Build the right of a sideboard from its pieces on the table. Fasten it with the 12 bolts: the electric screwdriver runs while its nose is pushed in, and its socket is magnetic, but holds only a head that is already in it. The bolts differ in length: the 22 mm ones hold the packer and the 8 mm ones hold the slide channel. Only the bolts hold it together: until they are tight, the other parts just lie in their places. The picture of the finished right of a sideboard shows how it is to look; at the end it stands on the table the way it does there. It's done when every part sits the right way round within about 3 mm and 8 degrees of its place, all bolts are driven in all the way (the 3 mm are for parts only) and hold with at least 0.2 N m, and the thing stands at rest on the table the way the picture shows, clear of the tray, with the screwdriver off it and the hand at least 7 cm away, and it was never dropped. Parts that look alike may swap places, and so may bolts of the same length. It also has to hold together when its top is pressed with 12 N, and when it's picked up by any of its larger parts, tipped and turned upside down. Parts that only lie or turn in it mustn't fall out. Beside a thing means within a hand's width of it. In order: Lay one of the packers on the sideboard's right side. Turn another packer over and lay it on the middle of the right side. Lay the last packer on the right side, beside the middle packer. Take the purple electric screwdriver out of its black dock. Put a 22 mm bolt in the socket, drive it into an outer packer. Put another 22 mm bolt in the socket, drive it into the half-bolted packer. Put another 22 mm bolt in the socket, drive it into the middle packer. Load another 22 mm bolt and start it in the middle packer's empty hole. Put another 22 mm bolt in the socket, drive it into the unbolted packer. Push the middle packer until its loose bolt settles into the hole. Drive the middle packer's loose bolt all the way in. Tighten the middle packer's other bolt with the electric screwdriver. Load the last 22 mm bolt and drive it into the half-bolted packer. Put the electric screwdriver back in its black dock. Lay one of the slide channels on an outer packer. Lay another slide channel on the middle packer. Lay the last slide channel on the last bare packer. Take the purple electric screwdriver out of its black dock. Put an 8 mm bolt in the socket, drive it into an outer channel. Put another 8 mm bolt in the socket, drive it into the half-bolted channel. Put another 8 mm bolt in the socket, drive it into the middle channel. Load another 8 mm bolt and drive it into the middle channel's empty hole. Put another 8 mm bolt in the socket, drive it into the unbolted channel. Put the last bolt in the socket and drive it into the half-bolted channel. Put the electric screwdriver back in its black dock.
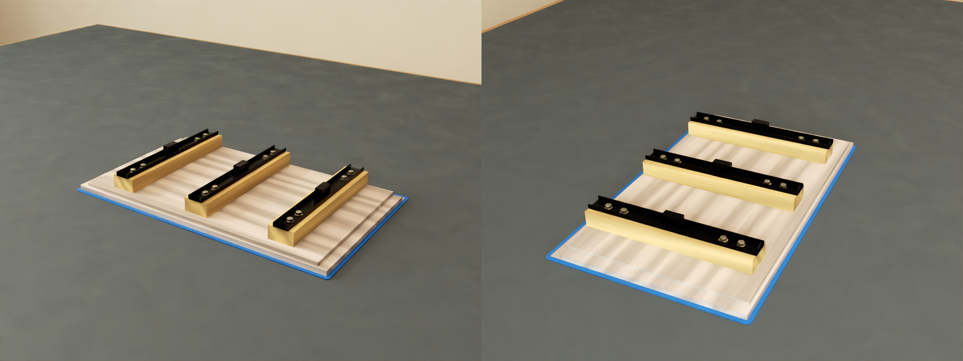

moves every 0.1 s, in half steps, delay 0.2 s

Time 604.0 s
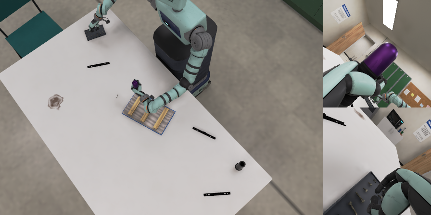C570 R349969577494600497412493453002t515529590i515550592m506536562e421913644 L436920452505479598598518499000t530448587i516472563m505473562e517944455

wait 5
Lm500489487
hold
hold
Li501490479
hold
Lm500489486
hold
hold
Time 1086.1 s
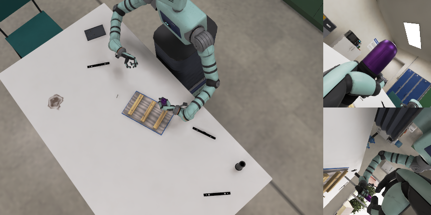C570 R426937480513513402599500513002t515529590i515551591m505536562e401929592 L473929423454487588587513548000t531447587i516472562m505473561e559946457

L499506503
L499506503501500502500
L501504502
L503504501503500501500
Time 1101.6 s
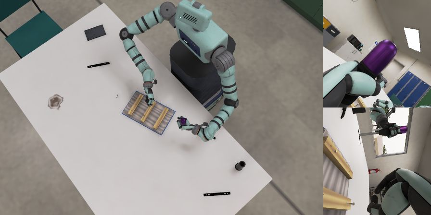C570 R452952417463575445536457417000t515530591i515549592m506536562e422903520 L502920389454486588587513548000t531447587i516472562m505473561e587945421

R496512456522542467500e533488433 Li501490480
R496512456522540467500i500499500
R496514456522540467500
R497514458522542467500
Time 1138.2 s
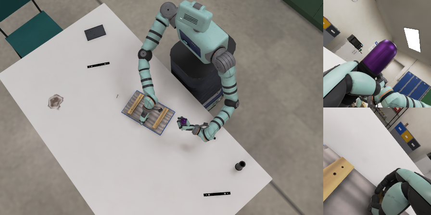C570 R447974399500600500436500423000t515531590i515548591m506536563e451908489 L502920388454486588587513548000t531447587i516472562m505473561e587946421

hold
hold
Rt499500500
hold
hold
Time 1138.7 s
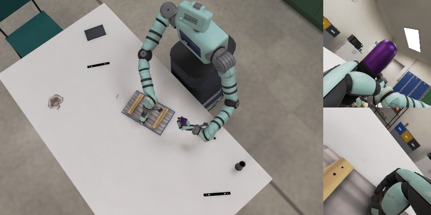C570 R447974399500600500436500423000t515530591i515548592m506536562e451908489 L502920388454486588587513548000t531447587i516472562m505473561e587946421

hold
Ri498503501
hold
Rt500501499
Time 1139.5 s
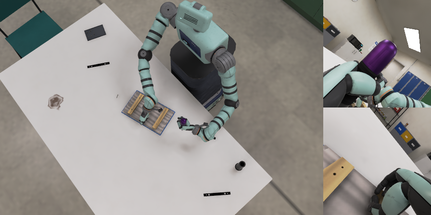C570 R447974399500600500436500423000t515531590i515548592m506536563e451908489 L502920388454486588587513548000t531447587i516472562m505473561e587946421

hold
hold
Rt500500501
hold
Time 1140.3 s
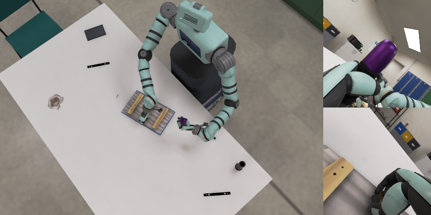C570 R447974399500600500436500423000t515531591i515548592m506536563e451908489 L502920388454486588587513548000t531447587i516472562m505473561e587946421

Ri498502500
R487496510t499500499
R492496509
R495494507i498502501 Lt497489493
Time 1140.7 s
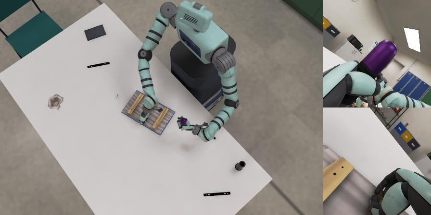C570 R446975399500600501436500423000t515531591i515548591m506536563e451908489 L502920388454486588587513548000t531447587i516472562m505473561e587946421

R498492504498502501500i498502501
R499484503
R503470501
R506462499
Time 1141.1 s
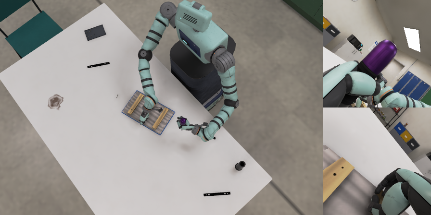C570 R447973399500600500435500424000t514531590i515549592m506536563e451907489 L501920389454486588587513548000t531447587i516472562m505473561e587946421

R511458499t501500501i500499500
R514452497i500498499
R515444494
R515450494
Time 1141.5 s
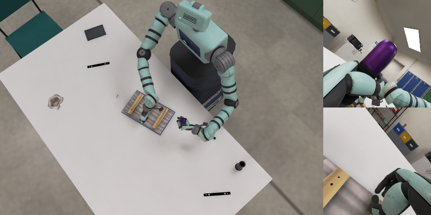C570 R448966398499600500435500424000t514531590i515550592m506536563e450905489 L501920389454486588587513548000t531447587i516472562m505473561e587946421

R512462498i500499500
R507476501
hold
hold
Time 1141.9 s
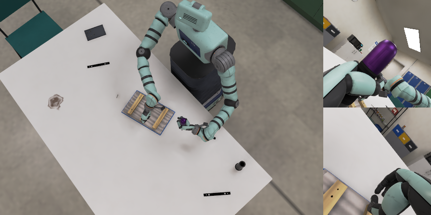C570 R451957396499600500435500424000t515531591i515548592m506536563e449900487 L502920389454486588587513548000t531447587i516472562m505473561e587946421

hold
Li502490480
hold
hold
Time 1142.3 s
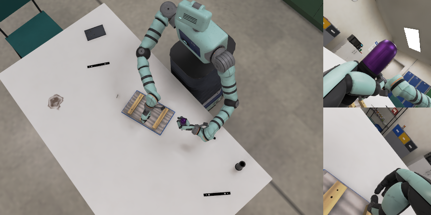C570 R451957396499600500435500424000t515531591i515548592m506536563e449900487 L502920389454486588587513548000t531447587i516472562m505473561e587946421

hold
hold
hold
hold
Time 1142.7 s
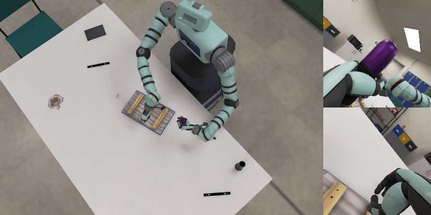C570 R451957396499600500435500424000t515531591i515548592m506536563e449900487 L502920389454486588587513548000t531447587i516472562m505473561e587946421

Li501490480
hold
hold
hold
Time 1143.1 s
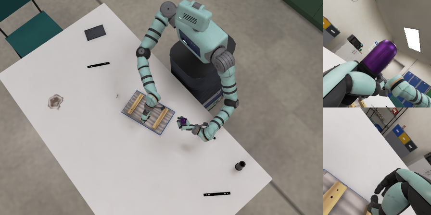C570 R451957396499600500435500424000t515531591i515548592m506536563e449900487 L502920389454486588587513548000t531447587i516472562m505473561e587946421

hold
hold
hold
hold
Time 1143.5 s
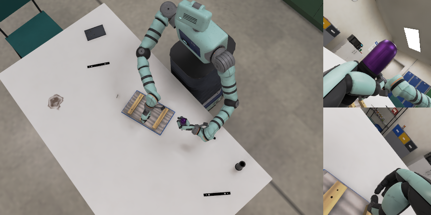C570 R451957396499600500435500424000t515531591i515548592m506536563e449900487 L502920389454486588587513548000t531447587i516472562m505473561e587946421

hold
hold
hold
Lt498489493
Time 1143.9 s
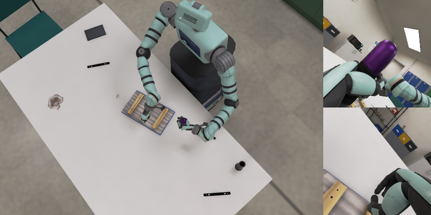C570 R451957396499600500435500424000t515531591i515548592m506536563e449900487 L502920389454486588587513548000t531447587i516472562m505473561e587946421

hold
hold
hold
hold
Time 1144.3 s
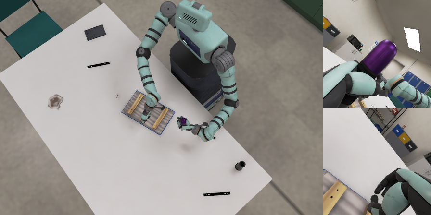C570 R451957396499600500435500424000t515531591i515548592m506536563e449900487 L502920389454486588587513548000t531447587i516472562m505473561e587946421

hold
hold
hold
hold
hold
Li502490480
hold
hold
hold
hold
hold
hold
hold
hold
hold
hold
hold
hold
hold
hold
hold
hold
Li501490480
hold
hold
hold
Lt497489493
hold
hold
hold
hold
hold
hold
hold
hold
hold
hold
hold
hold
hold
hold
hold
hold
hold
hold
hold
hold
hold
hold
hold
hold
hold
hold
hold
hold
hold
hold
hold
hold
hold
hold
hold
Lt498489493
hold
hold
hold
hold
Li502490481
hold
hold
hold
hold
hold
hold
hold
hold
hold
hold
hold
hold
hold
hold
hold
Li501490480
hold
hold
Lt497489493
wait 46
Lt498489493
hold
Li502490481
hold
hold
hold
hold
hold
hold
hold
hold
hold
hold
hold
hold
hold
hold
hold
Li501490480
hold
hold
hold
Lt497489493
hold
hold
hold
Lm501489486
hold
hold
hold
hold
Lm500490486
hold
Lm499490486
hold
hold
hold
hold
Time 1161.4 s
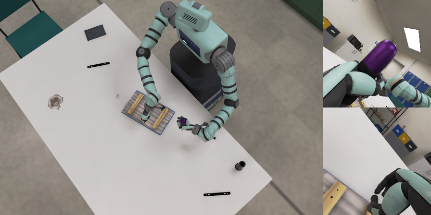C570 R451957396499600500435500424000t515531591i515548592m506536563e449900487 L502920389454486588587513548000t531447587i516472562m504473561e587946421

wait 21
R496492509500504500500t500498500i500502500
R487486517500508500500e489490504 Lm501490486
R470490536500520500500
R448504559500534500500t500499499
R435514571500542500500
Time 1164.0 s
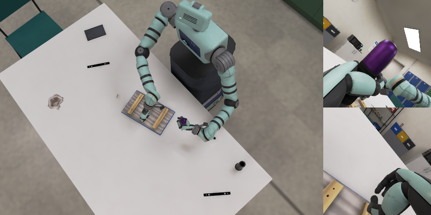C570 R447956400499600500429499430001t515529591i515550592m506536563e446899489 L502920389454486588587513548000t531447587i516472562m505473561e587946421

R429518574500546500500e463510537 Lm500490486
R428518575500548500500
R427516574502548499500
R427516574502546499500
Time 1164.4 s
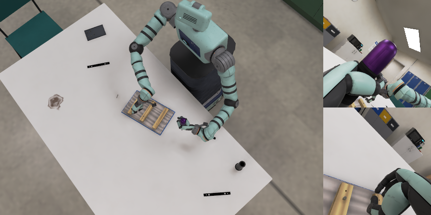C570 R432960415499600499409499457002t515529590i515550592m506536563e436901498 L501920389454486588587513548000t531447587i516472562m505473561e587946421

R429518574501546502500
R429520574501546502500e479508528 Lm499490486
R428520571502546499500
R428520571502546499500
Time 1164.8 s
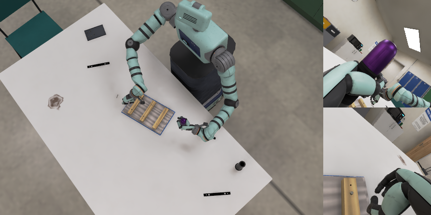C570 R416965431499600500400499492002t515529590i515550592m506536563e430904507 L502920389454486588587513548000t531447587i516472562m505473561e587946421

R431518573500546500500
R439514567500542500500 Li502490481
R452508550501532502500
R472504532501520502500
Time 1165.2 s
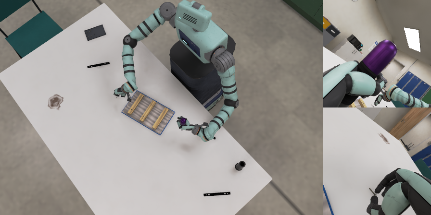C570 R400969446500600500403500526002t515529590i515550592m506536563e426906513 L501920389454486588587513548000t531447587i516472562m504473561e587946421

R490500515
R498496505 Lm500490485
hold
hold
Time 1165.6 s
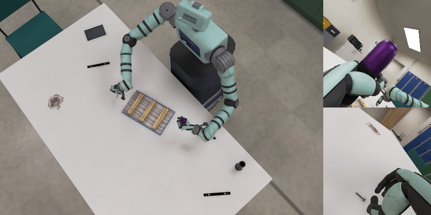C570 R396970450500600500406500534002t515529590i515550592m506536563e426906515 L502920389454486588587513548000t531447587i516472562m504473561e587946421

hold
hold
hold
hold
hold
hold
hold
hold
hold
Lt498489493
hold
Li501490480m501490485
hold
hold
hold
hold
Lm500490486
hold
hold
hold
Lm499490485
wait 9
Lm500490486
hold
Lt497489493
hold
hold
hold
hold
hold
hold
Li502490480
hold
hold
hold
hold
hold
Lm501490486
hold
hold
hold
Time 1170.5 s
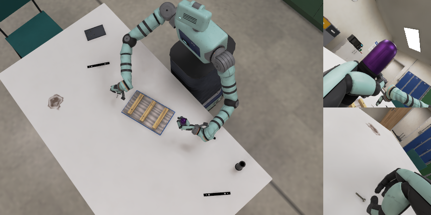C570 R396970450500600500406499534002t515529590i515550592m506536563e426906514 L502920389454486588587513548000t531447587i516472562m505473561e587946421

hold
Lm500490486
hold
Lm499490486
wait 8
L487494510497502499500
L468494520497504499500
L442492531497506499500i501490481
L418492542497510499500
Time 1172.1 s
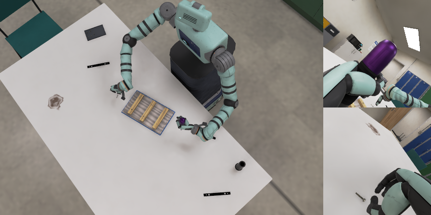C570 R396970450500600500406499534002t515529590i515550592m506536563e426906514 L498920391455487588588513546000t531447587i516472562m504473561e585946421

L407490546496512498500
L404490550496510498500
L404490550496510498500
L406492549496510498500
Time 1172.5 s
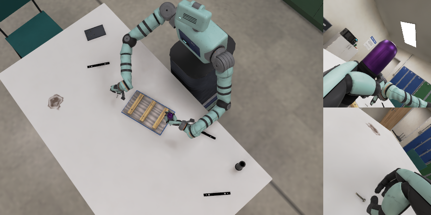C570 R396970450500600500406499534002t515529590i515550592m506536563e426906514 L478919400463488592591513538000t531447587i516472562m504473561e571947418

L405494547497510499500
L402492546497510499500
L403492548496510498500m501490486
L408494548495508498500
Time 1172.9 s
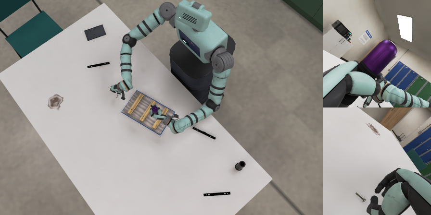C570 R396970450500600500406499534002t515529590i515550592m506536563e426906514 L457919410472488595595514529000t531447587i516472562m504473561e553944417

L429504540495506498500
L458518524
L483524510497500499500
L498524505
